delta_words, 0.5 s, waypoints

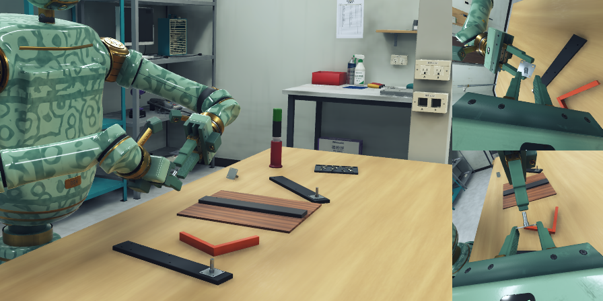R -119 337 1308, 41 50 76, 88 0 -48, 37. L -93 313 1354, -40 52 -75, 13 85 52, 26. Base. Camera 502, 0 20 98, 100 -2 0

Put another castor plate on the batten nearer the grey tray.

R right 0 close 10 L left 11 down 8 near 19 tipnear 3 cw 4 tipright 6 B500500500
